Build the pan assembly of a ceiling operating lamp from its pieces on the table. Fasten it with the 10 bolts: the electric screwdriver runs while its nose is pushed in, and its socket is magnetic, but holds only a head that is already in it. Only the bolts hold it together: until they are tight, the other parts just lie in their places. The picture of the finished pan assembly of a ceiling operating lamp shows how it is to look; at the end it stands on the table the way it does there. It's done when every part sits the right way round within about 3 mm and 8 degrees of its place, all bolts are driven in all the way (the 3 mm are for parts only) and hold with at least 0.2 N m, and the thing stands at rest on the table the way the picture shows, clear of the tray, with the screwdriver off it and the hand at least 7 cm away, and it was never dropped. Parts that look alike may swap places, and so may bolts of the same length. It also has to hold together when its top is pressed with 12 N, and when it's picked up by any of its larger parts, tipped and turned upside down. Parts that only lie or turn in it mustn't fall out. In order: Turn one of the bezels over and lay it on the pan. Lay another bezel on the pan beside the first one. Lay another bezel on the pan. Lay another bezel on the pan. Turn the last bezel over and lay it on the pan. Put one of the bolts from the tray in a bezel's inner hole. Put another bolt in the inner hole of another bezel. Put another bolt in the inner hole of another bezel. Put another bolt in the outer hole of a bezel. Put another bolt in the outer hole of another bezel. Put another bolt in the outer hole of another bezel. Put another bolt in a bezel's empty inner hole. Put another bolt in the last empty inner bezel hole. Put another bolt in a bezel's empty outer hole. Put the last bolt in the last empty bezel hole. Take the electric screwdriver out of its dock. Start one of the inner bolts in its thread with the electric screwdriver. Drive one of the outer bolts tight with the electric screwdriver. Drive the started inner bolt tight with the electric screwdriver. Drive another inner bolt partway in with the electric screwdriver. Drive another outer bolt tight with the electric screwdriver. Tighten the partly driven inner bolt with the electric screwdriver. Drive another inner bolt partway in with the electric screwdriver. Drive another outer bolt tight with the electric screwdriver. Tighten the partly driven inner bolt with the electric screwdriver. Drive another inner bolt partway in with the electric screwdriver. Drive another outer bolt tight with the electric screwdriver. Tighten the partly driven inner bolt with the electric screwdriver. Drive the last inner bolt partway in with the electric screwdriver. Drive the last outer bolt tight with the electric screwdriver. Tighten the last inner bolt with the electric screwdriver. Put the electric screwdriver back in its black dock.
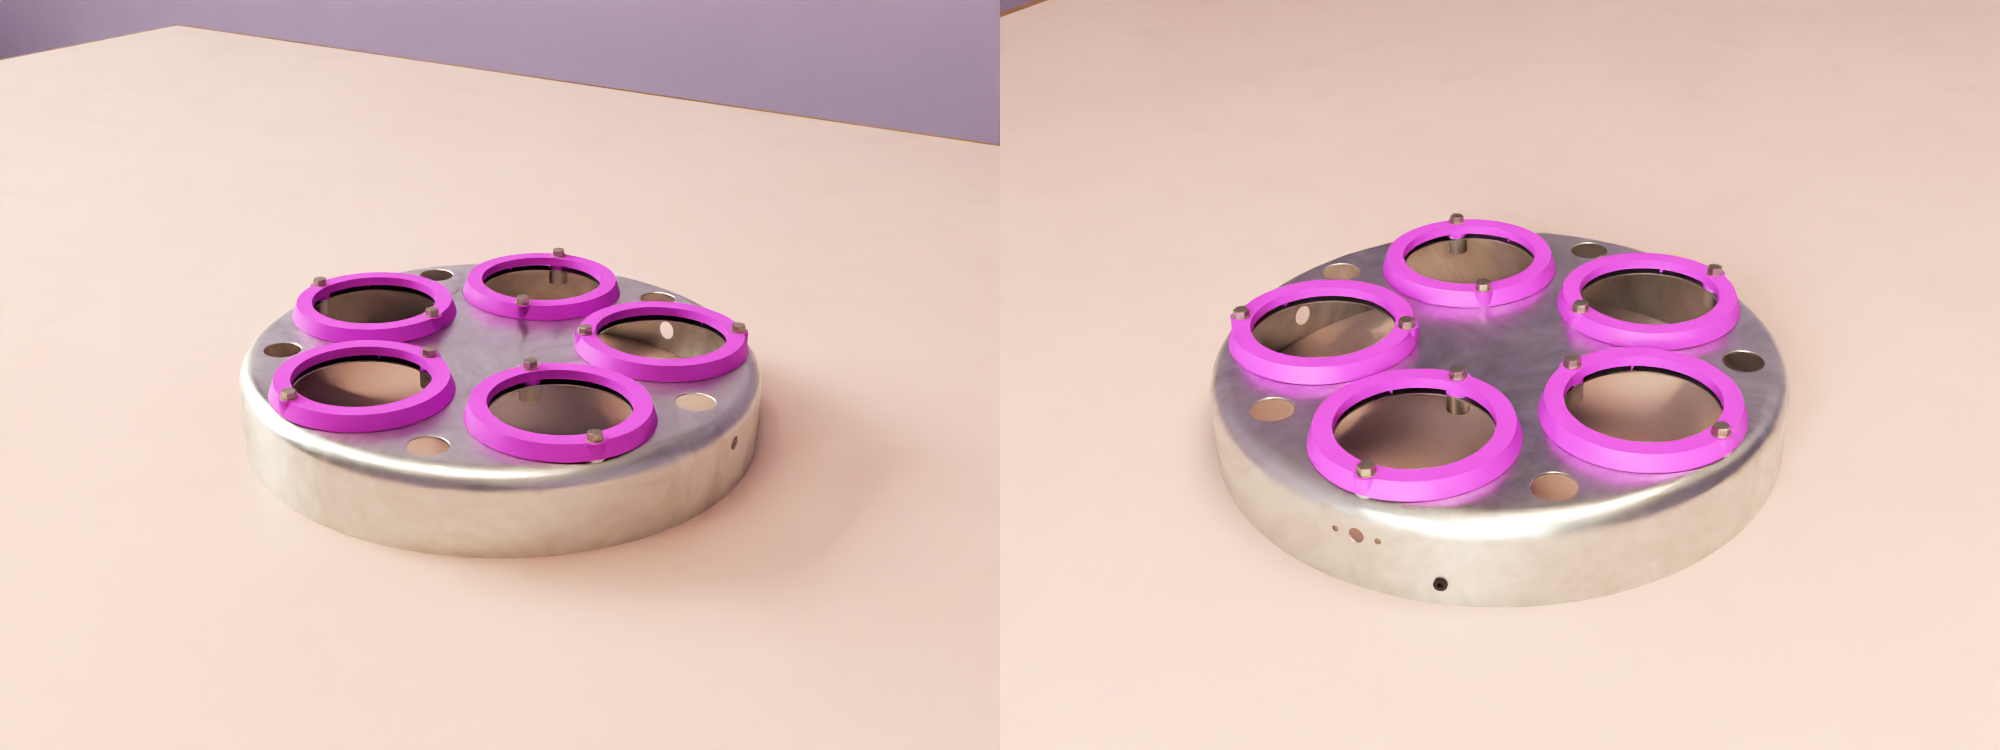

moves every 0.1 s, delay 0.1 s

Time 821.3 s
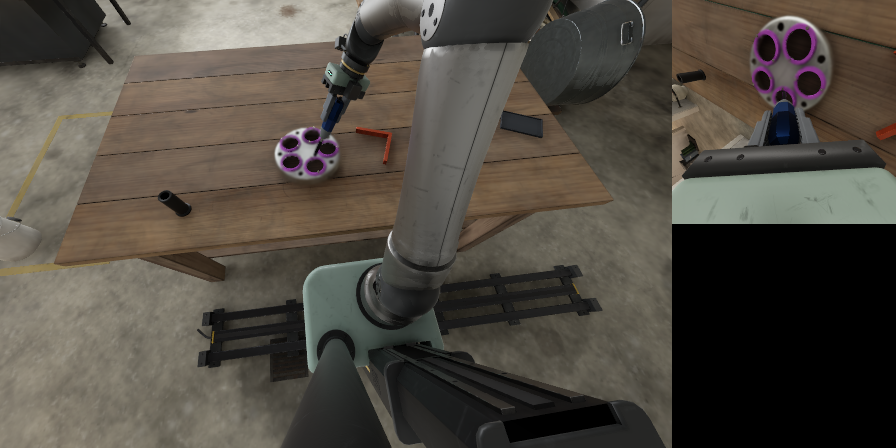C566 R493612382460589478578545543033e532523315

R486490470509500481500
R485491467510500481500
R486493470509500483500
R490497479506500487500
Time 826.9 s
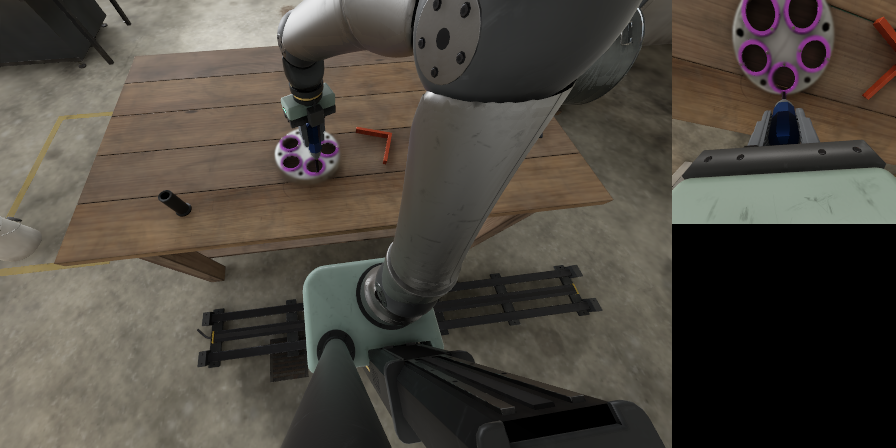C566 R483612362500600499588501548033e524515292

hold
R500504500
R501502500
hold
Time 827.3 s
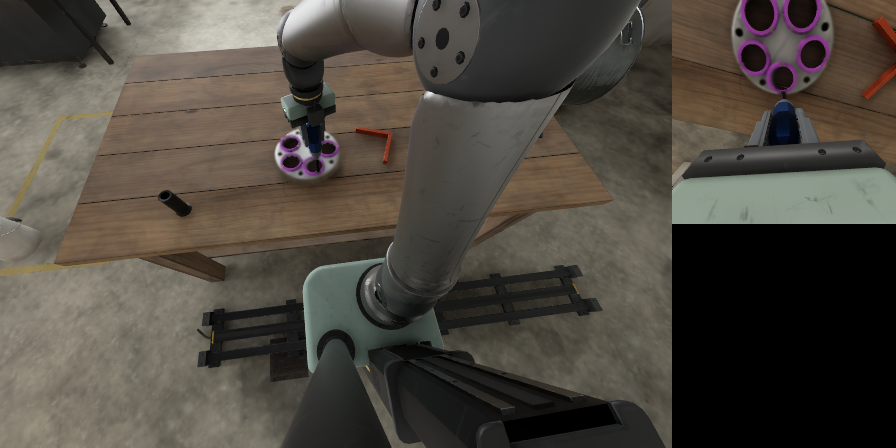C566 R484613361500600499588500548033e524515292

R500498500
hold
hold
hold
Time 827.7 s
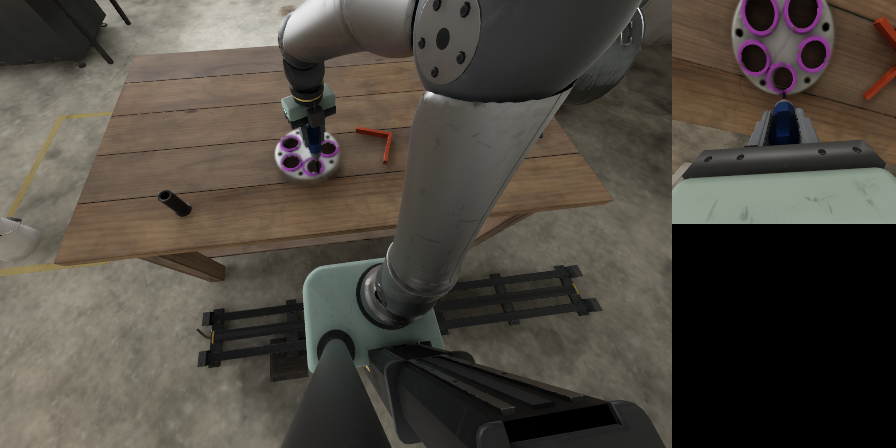C566 R484613362500600499588501548033e524515292

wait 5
R500498500
R501497500
R502497501
R502499501
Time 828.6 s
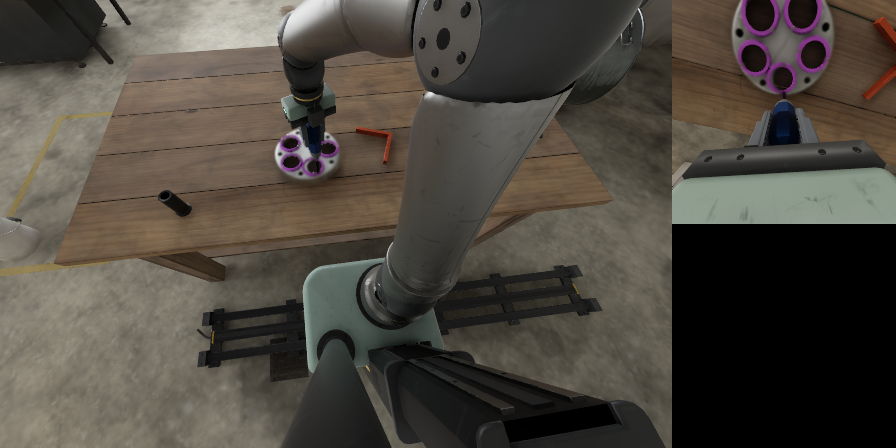C566 R484612362500600499588501548033e524515292

R502500501
hold
hold
R500499499
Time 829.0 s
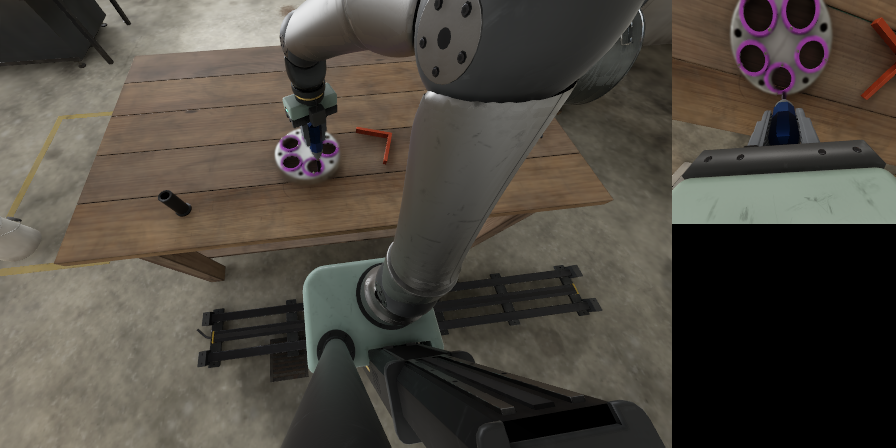C566 R484612362500600499588501548033e525515292

hold
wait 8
R500499499
hold
hold
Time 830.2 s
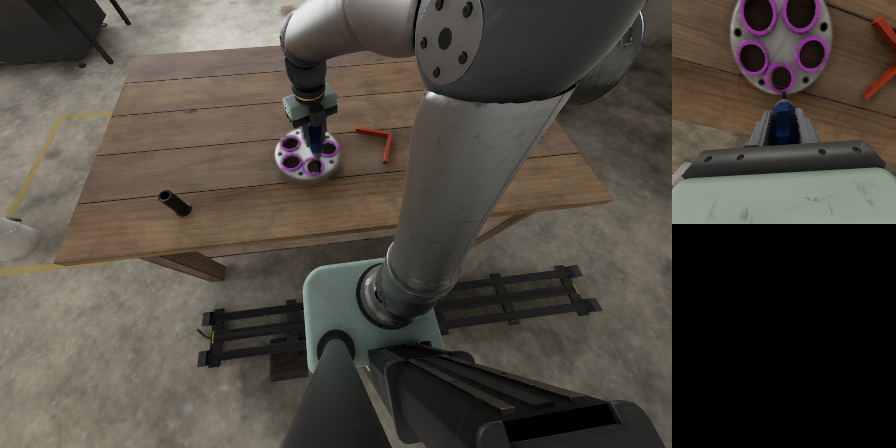C566 R484612362500600499588501548033e525515292

R500499501
R500499502
R499499501
R499500499
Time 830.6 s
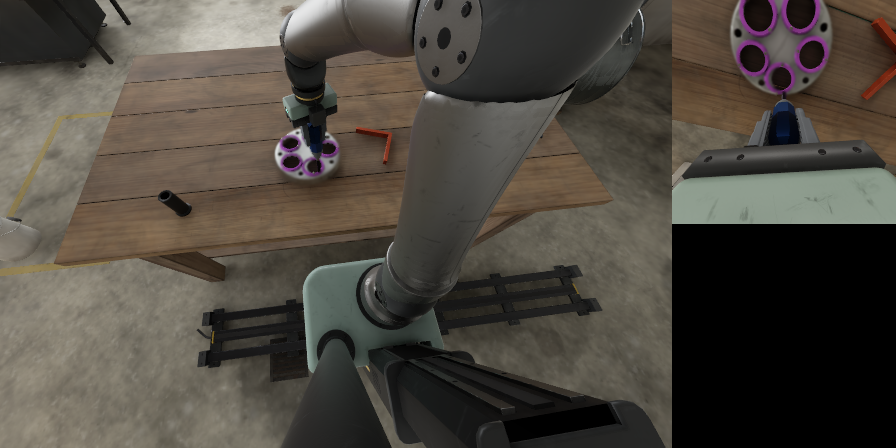C566 R484612362500600499588501548033e525515292

R500500498
R501499498
R501499498
R502499499
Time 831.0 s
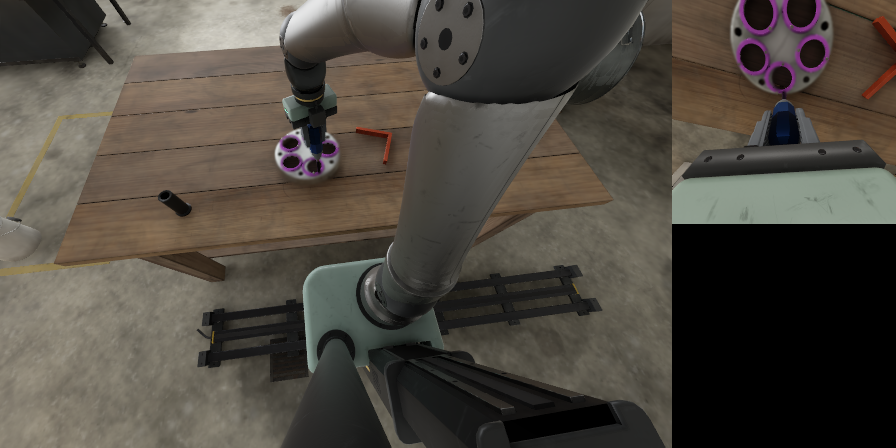C566 R484613361500600499588501548033e525515292

R502499501
R501499502
R499499502
hold
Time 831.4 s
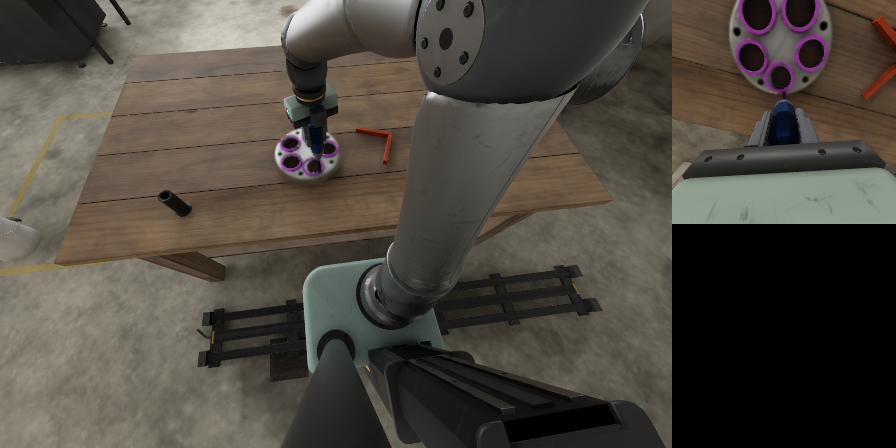C566 R485613362500600499588501548033e525515292

R499499500
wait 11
R500500500
hold
R500500499
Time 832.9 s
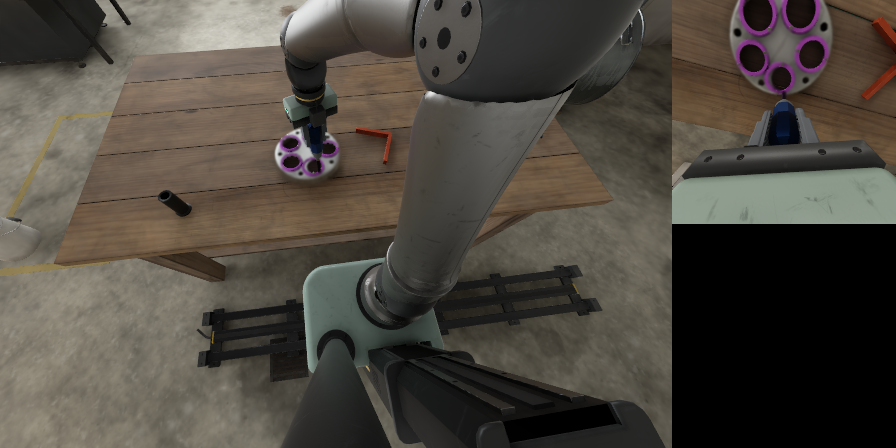C566 R484613362500600499588501548033e525515292

R500501499
hold
R500501500
hold
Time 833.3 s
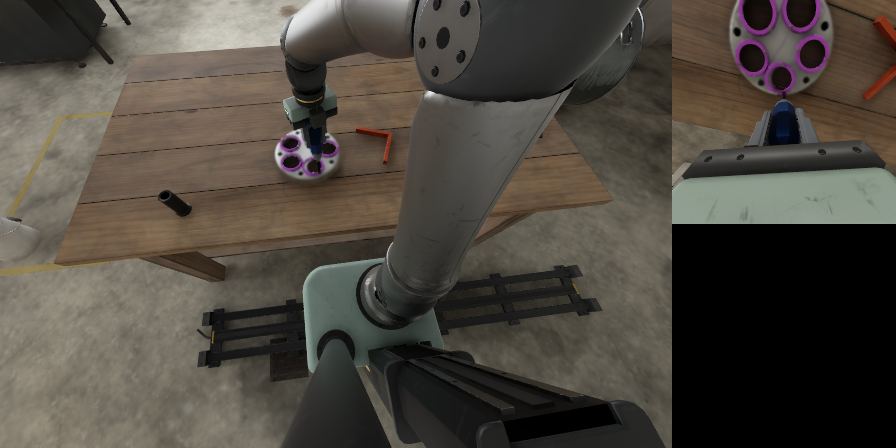C566 R484614362500600499588501548033e524515292

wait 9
R500501500
hold
R500502500
hold
hold
hold
hold
hold
hold
hold
R500500500
R500499500
R500498500
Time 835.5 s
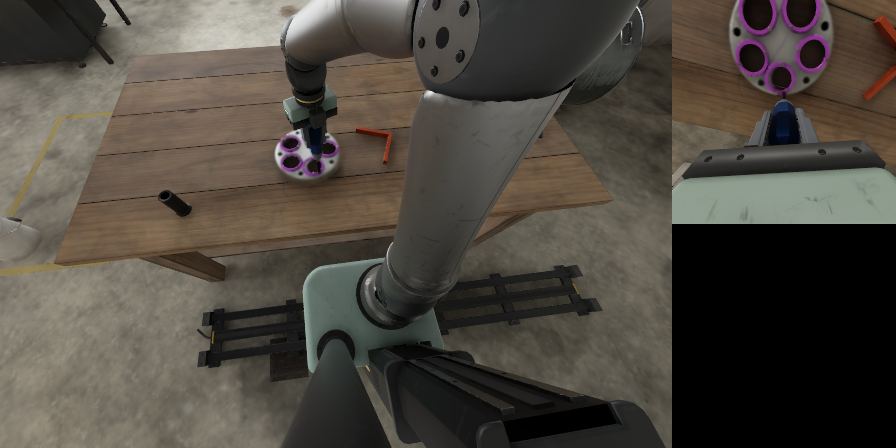C566 R484614362500600499588501548033e524515292

R500497500
hold
hold
hold
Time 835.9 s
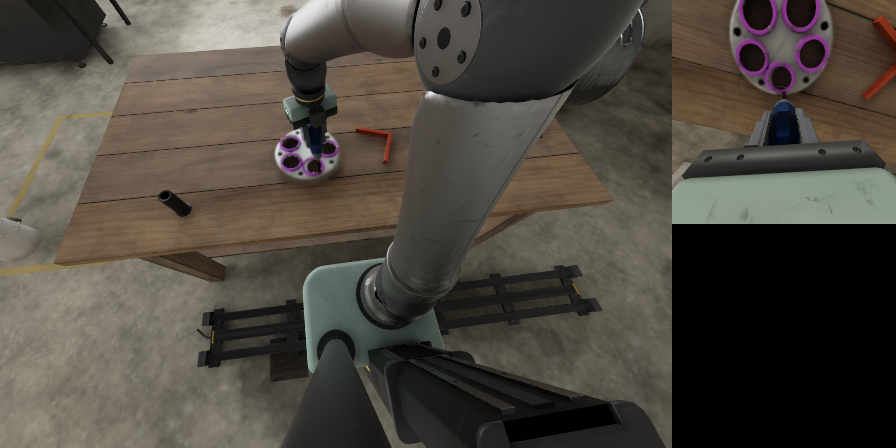C566 R484613362500600499588501548033e525515292

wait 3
R500500500
R500503500
R500505500
R500506500
R500508500
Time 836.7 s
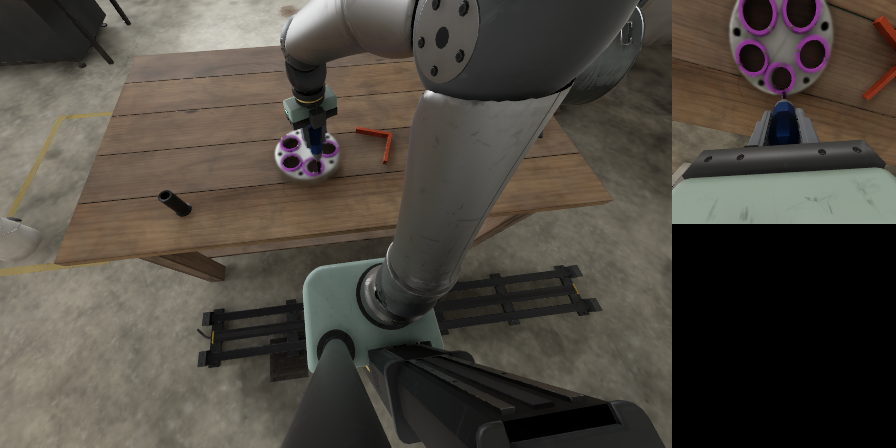C566 R484614362500600499588501548033e524515293

R501507500
R501507499
hold
hold
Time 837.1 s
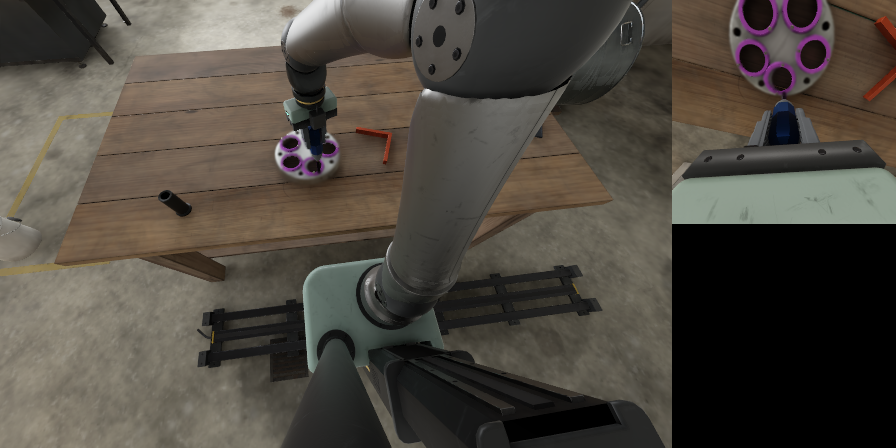C566 R484615362499600499588501548033e524515293

R501508500
hold
R501508499500500499500
hold
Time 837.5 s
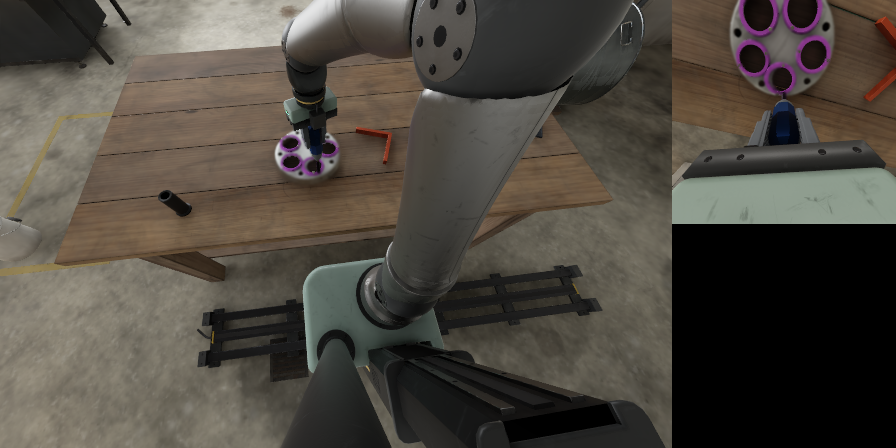C566 R484615362499600499588501548033e524515293

hold
R501507500
hold
R501508500
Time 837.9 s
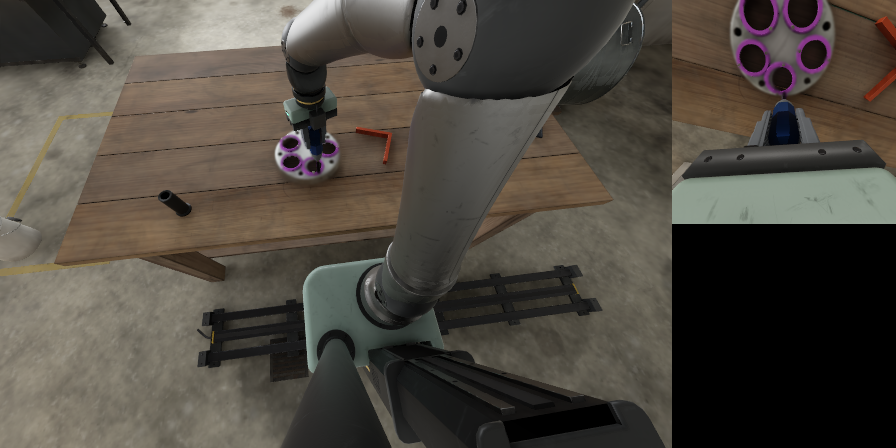C566 R484614362499600499588501548033e524515293

hold
hold
hold
hold
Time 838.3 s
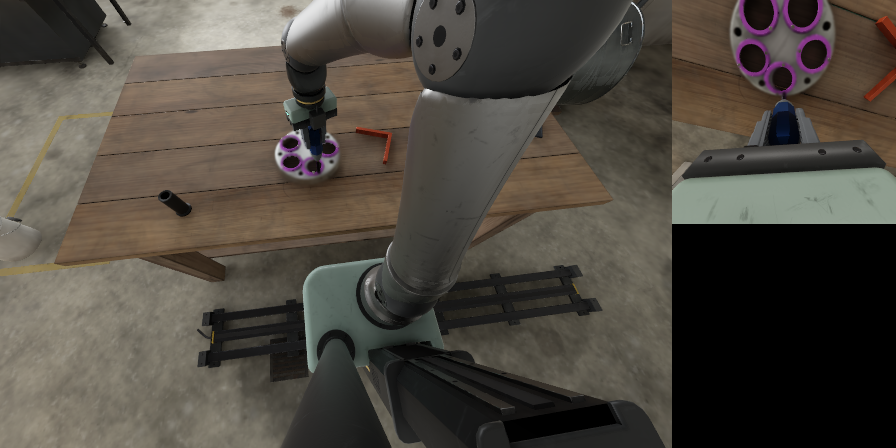C566 R484615362499600499588501548033e524515293

hold
hold
hold
hold
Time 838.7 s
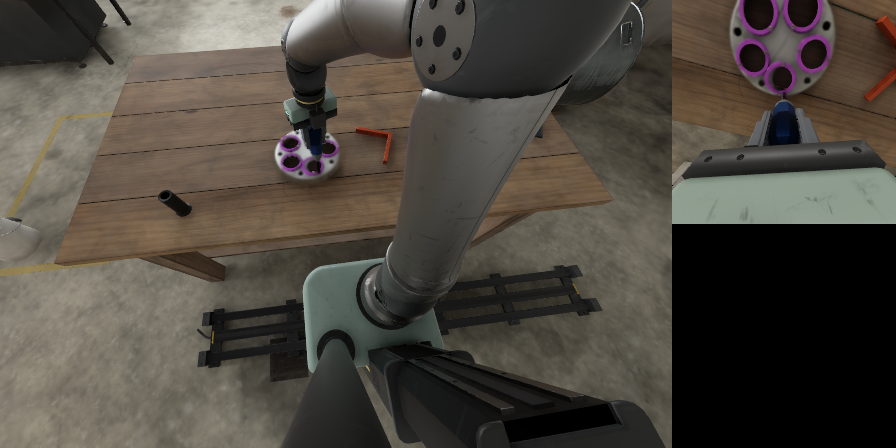C566 R484615362499600499588501548033e524515294

hold
hold
hold
hold
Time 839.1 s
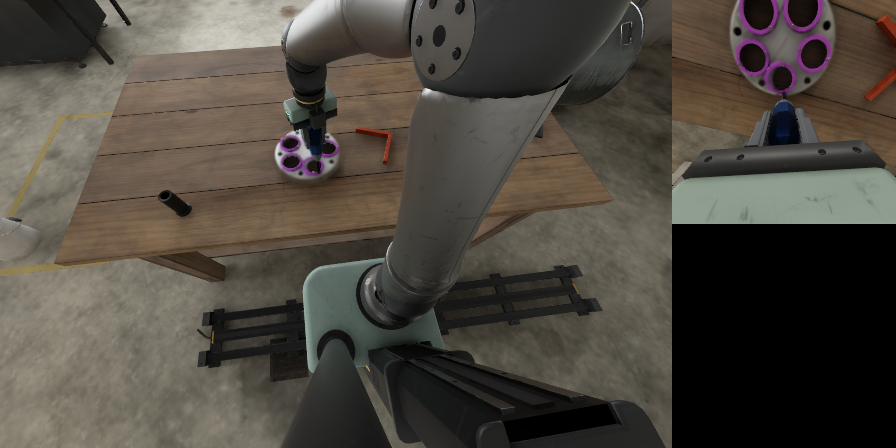C566 R484615362499600498588502548033e524515294

hold
hold
R501507500
R501505500
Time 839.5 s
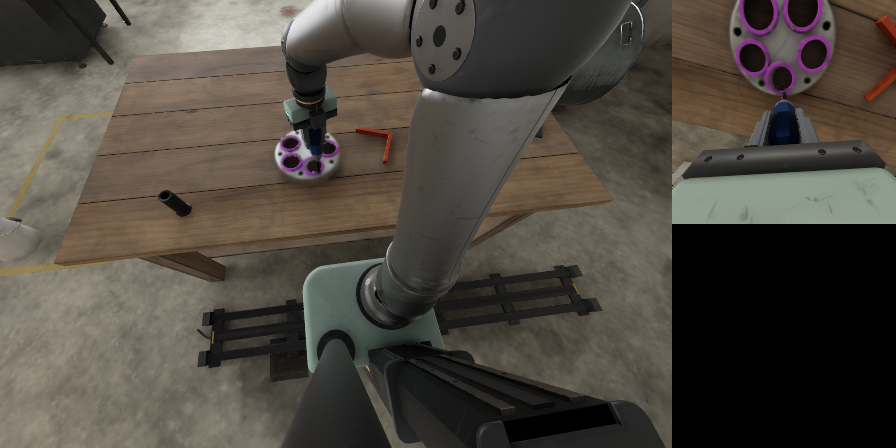C566 R484615362499600498588502548033e524515293

hold
R501504500
R501503500
hold
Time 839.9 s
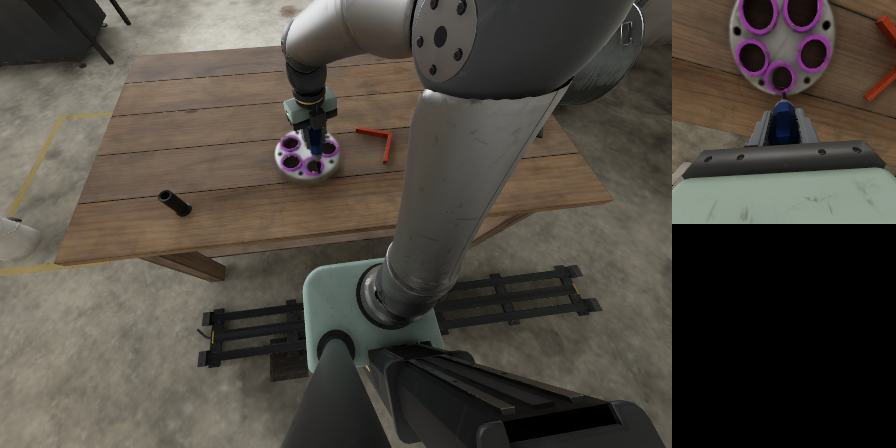C566 R484615362499600499588501548033e524515293

hold
R500504500
hold
hold
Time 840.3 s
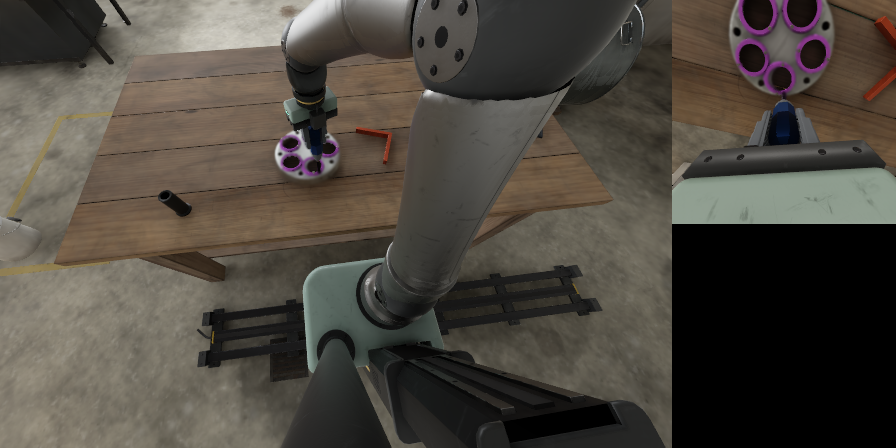C566 R484614362499600499588501548033e524515293

hold
R500506500
R500507500
R501507499
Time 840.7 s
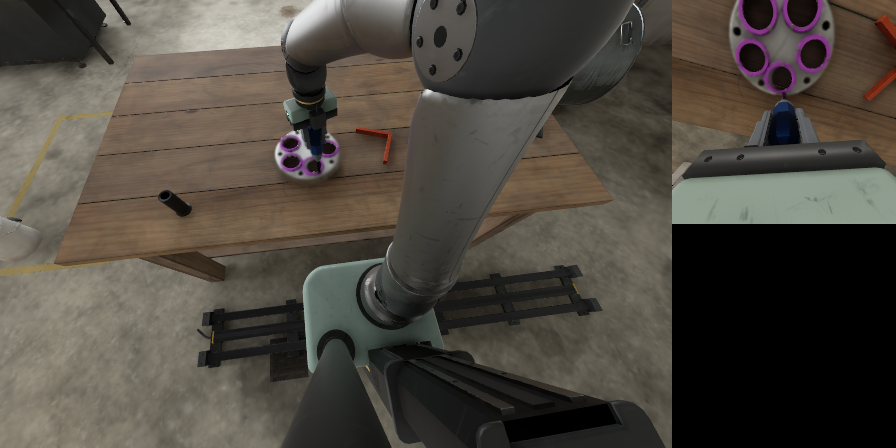C566 R484615362500600499588501548033e524515293

R501508500
hold
R501509500
hold
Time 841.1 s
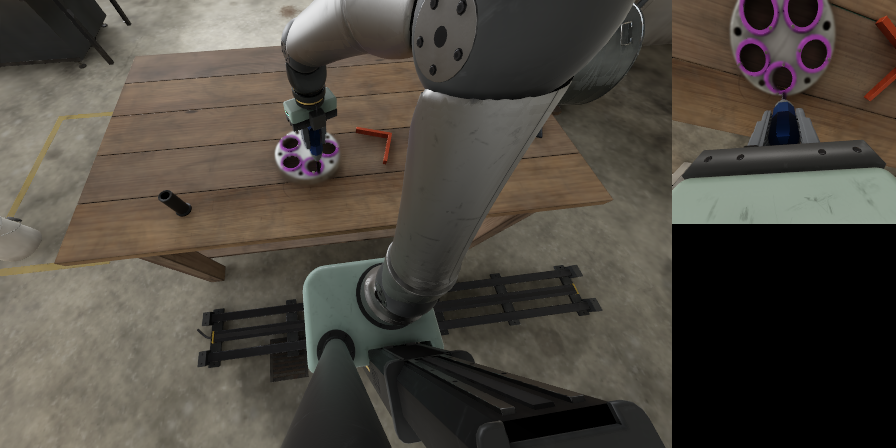C566 R484615362499600499588501548033e524515293

hold
hold
hold
hold
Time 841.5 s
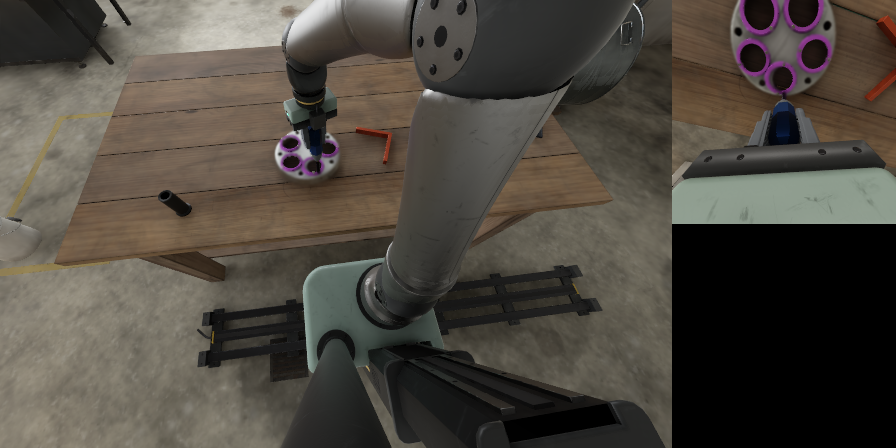C566 R484615362499600499588502548033e524515293

R501508500
hold
hold
hold
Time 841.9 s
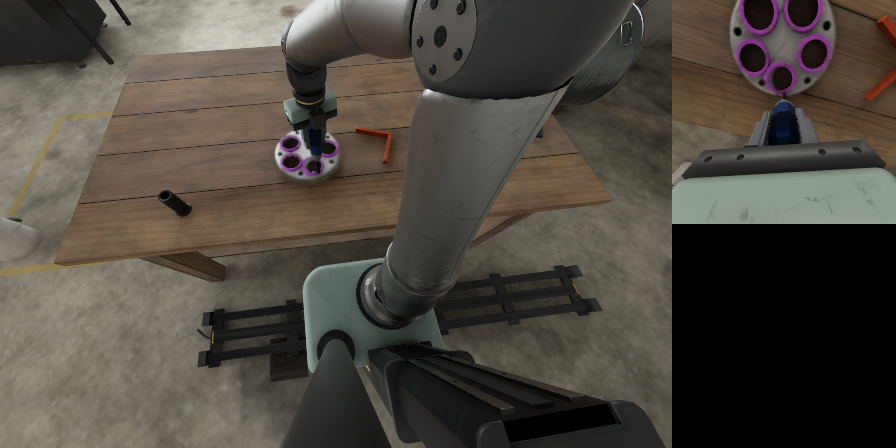C566 R484615362499600499588501548033e524515293

hold
hold
hold
hold
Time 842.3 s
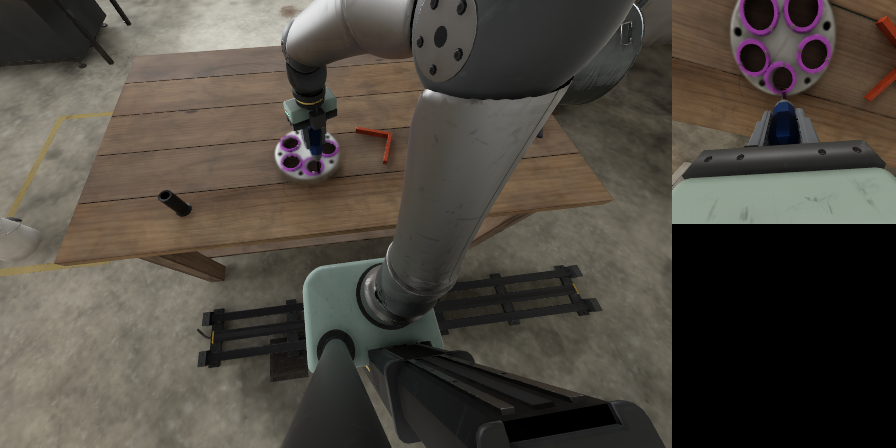C566 R484615362499600499588501548033e524515293

R502507500
R501506500
R501505501
hold
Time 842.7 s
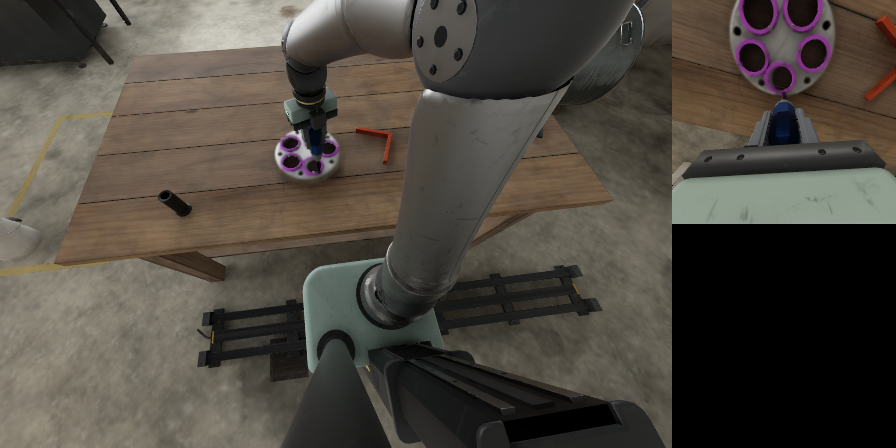C566 R484615362499600499588501548033e524515293

R501504500
hold
hold
hold
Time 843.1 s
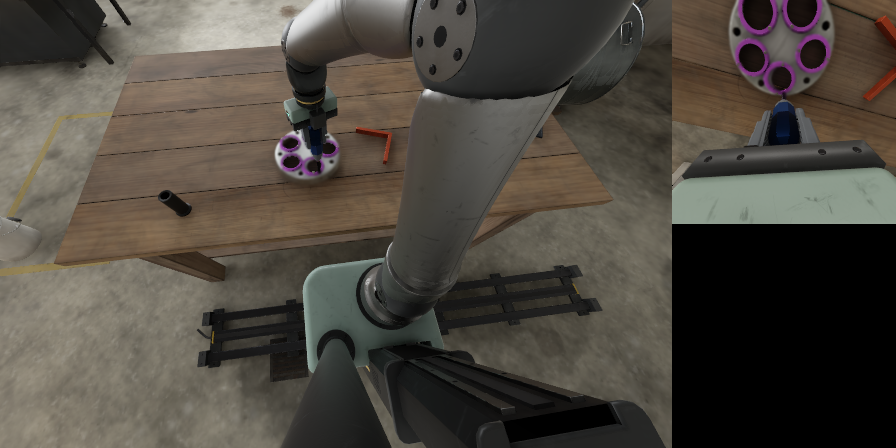C566 R484615362500600499588501548033e524515293

hold
hold
R500506500
R501507500
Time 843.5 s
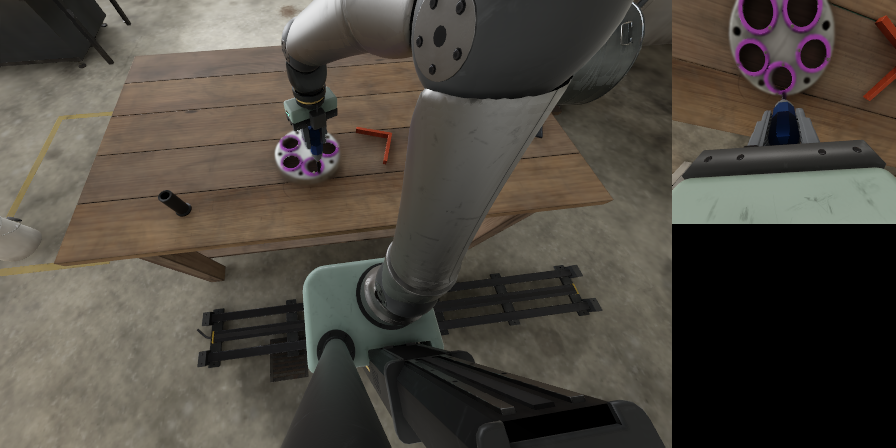C566 R484615362499600499588501548032e524515293

R501508500
hold
R500509500
hold
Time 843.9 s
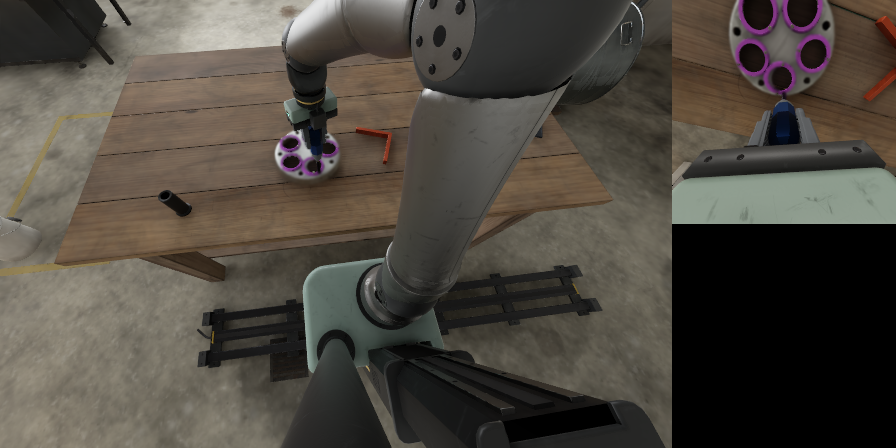C566 R484615362499600499588501548033e524515294

R501508500
hold
hold
hold
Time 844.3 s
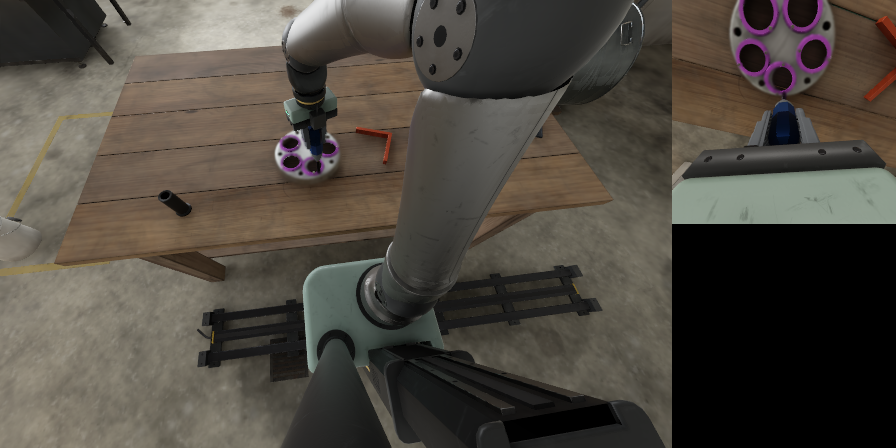C566 R484615362499600499588501548033e524515293

hold
hold
hold
hold
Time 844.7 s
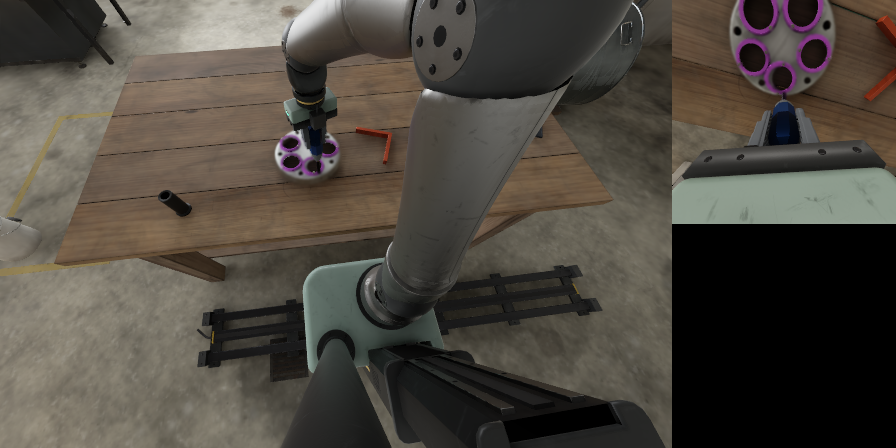C566 R484615362499600499588502548033e524515293

hold
hold
hold
hold
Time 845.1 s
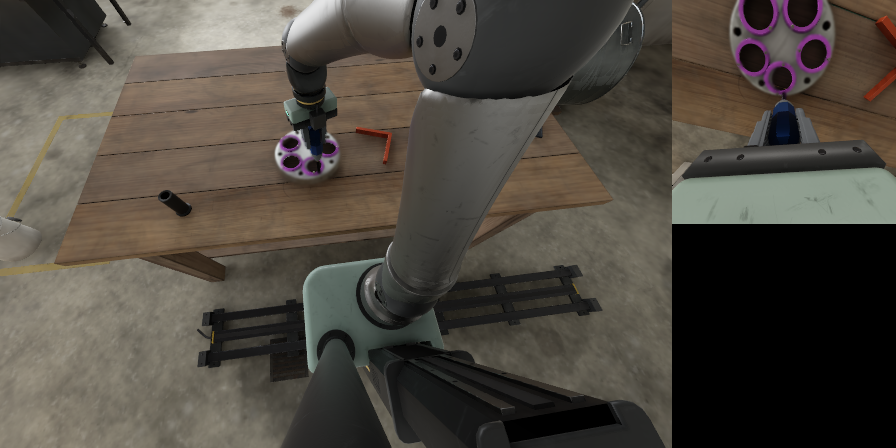C566 R484615362499600499588501548033e524515293

hold
hold
R500507500
R501506501
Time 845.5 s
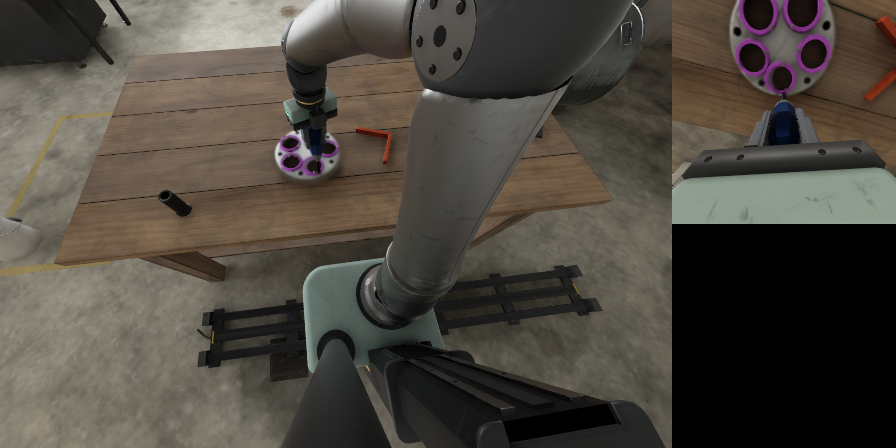C566 R484615362499600499588502548033e524515293

R501505500
R501504500
hold
hold
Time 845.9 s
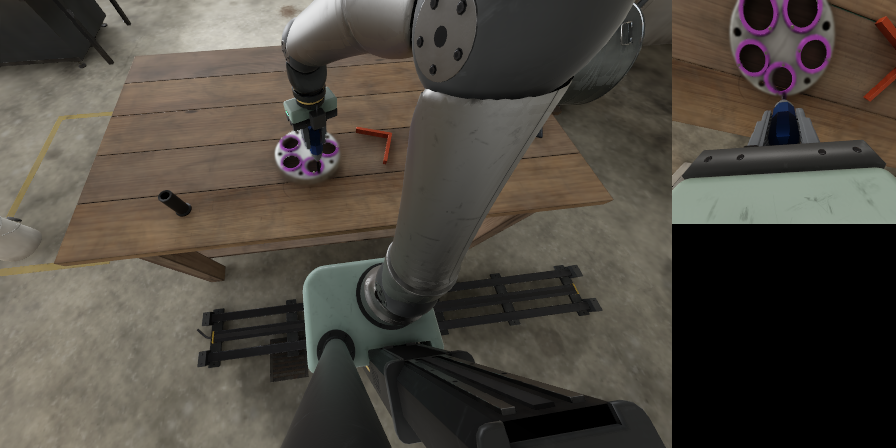C566 R484615362499600499588501548033e524515293

hold
hold
hold
R501505500
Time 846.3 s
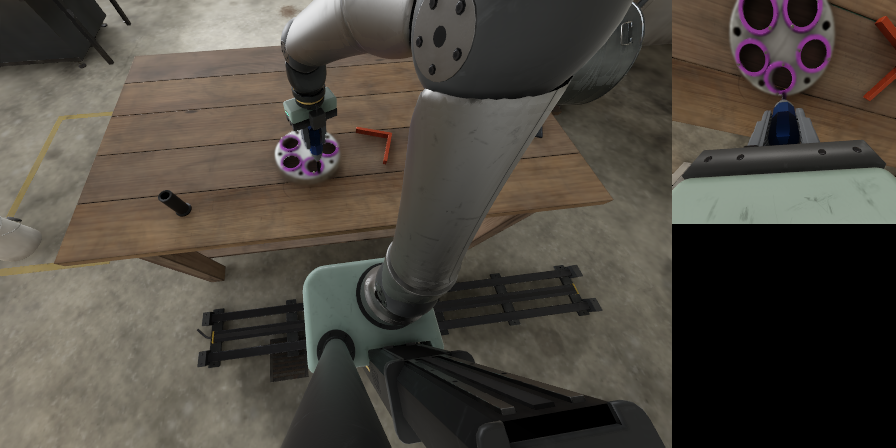C566 R484615362499600499588501548033e524515293

R501507499
hold
R501508500
hold
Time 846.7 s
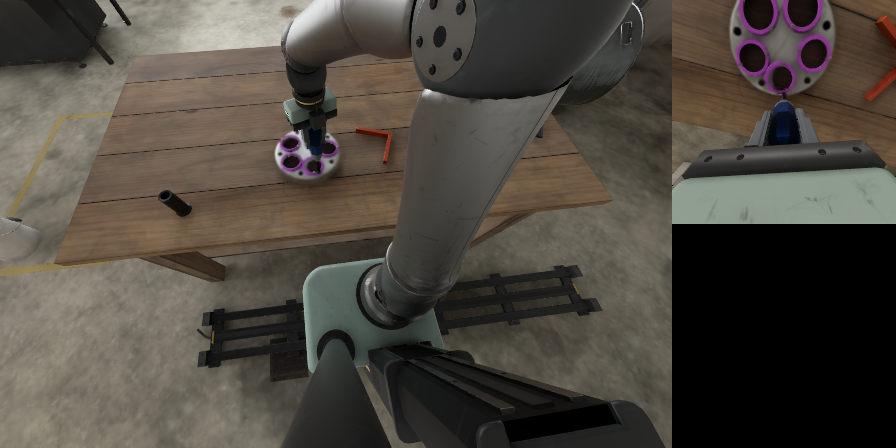C566 R484615362499600499588501548033e524515293

R501508500
hold
hold
hold
